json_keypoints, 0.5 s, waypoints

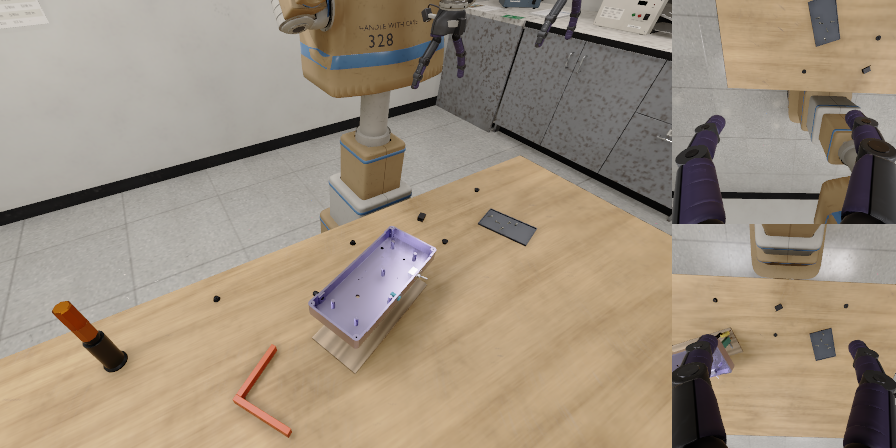R 283 -9 421, 0 0 -100, 0 100 0, 126, tips 0 -74 146, 0 74 147. L 339 326 480, 1 -1 -100, 8 -100 1, 122, tips 0 70 147, 0 -68 149. Base. Camera 911 -650 717, -65 35 -68, 49 87 -2
{"right": {"points": [283.9, -8.1, 540.6, 283.3, -81.6, 420.9, 283.5, 64.5, 420.3], "thumb": [0.0, -74.4, 146.1], "index": [0.0, 73.6, 146.7]}, "left": {"points": [338.5, 327.8, 599.8, 344.9, 255.6, 480.8, 333.6, 396.8, 478.9], "thumb": [0.0, 70.0, 147.4], "index": [0.0, -68.3, 148.7]}, "base": [0.0, 0.0, 0.000]}

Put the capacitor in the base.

{"right": {"points": [284.1, -7.9, 540.6, 283.5, -81.6, 420.9, 283.6, 64.5, 420.2]}, "left": {"points": [342.8, 299.5, 533.9, 380.4, 255.1, 422.9, 327.9, 302.3, 409.5], "thumb": [0.0, 46.6, 148.3], "index": [0.0, -34.9, 147.7]}, "base": [0.0, 0.1, 0.000]}
